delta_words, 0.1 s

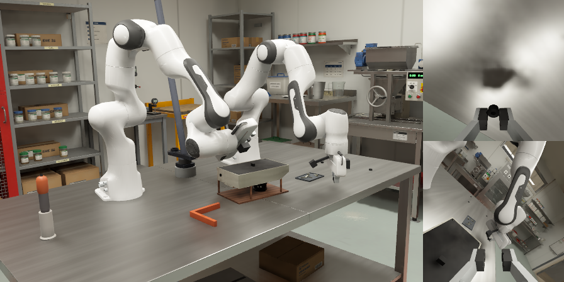R 138 293 1569, 76 0 65, 46 -71 -53, 22. L 497 497 1656, 1 100 0, 7 0 100, 15. Camera 1297, -1 19 98, 100 3 0

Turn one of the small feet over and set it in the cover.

R right 0 L left 8 up 28 near 1 tipaway 0 close 15
